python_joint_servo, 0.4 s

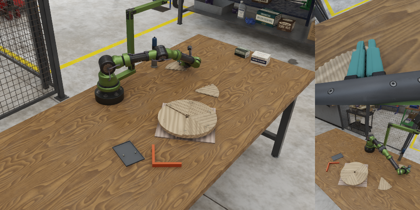R joints -56 80 28 46 21 82 41, 41 615 32, -86 37 -34, 40 92 0, 6. Camera 1272 -1065 1079, -53 63 -57, 76 65 2
arm.servo_j([-0.979, 1.403, 0.495, 0.801, 0.369, 1.433, 0.711])
arm.gripper.move(0.006)

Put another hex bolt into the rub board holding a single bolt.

arm.servo_j([-0.979, 1.408, 0.495, 0.803, 0.373, 1.427, 0.707])
arm.gripper.move(0.004)
